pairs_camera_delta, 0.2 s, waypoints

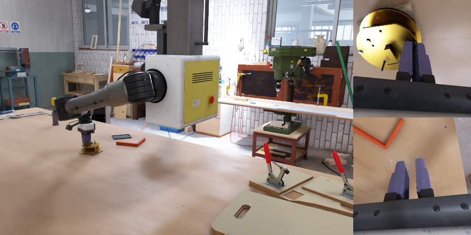R -173 -117 1856, 3 99 15, 83 -11 55, 14. L -487 127 1668, -1 98 22, -65 -17 74, 5. Base. Camera 557, 1 -98 -22

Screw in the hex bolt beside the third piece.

R: position x=+0 y=+0 z=+0 | L: position x=+1 y=+0 z=+0 rotation rx=+0.1 ry=+1.8 rz=+0.2 grip=+15
